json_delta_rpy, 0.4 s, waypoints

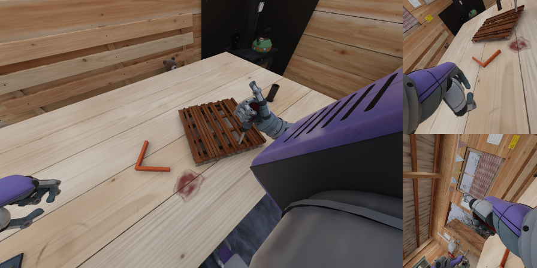R 310 -289 252, 13 94 33, 93 -22 28, 0, tips 67 94 79, 21 34 71, 5 34 70, -11 33 66. L 434 195 141, 0 1 -100, -61 79 1, 4, tips 18 -33 106, 18 -60 108, 6 -44 74, -10 -40 66. Base. Head -38 51. Camera 162 -47 492, 49 -39 -78, -62 -79 0

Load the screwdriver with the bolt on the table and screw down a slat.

{"right": {"position": {"x": -20.2, "y": 67.7, "z": 4.4}, "rotation": {"roll": -13.2, "pitch": -12.7, "yaw": 0.5}, "thumb": {"thumb_x": -3.6, "thumb_y": 2.2, "thumb_z": 0.0}, "index": {"index_x": 0.1, "index_y": 0.2, "index_z": -4.8}, "middle": {"middle_x": 0.4, "middle_y": 2.5, "middle_z": -7.3}, "ring": {"ring_x": 0.1, "ring_y": 3.2, "ring_z": -6.6}}, "left": {"position": {"x": 47.8, "y": 30.6, "z": -3.5}, "rotation": {"roll": -0.3, "pitch": -1.8, "yaw": 31.0}, "grip": 0.03, "thumb": {"thumb_x": 0.0, "thumb_y": -0.4, "thumb_z": 0.1}, "index": {"index_x": 0.0, "index_y": 1.5, "index_z": -0.7}, "middle": {"middle_x": 0.0, "middle_y": 0.0, "middle_z": 0.2}, "ring": {"ring_x": 1.0, "ring_y": 0.0, "ring_z": 0.0}}, "base": {"forward": -0.4, "left": 0.0, "turn_left": 0.0}, "head": {"pan": 0.1, "tilt": 0.0}}
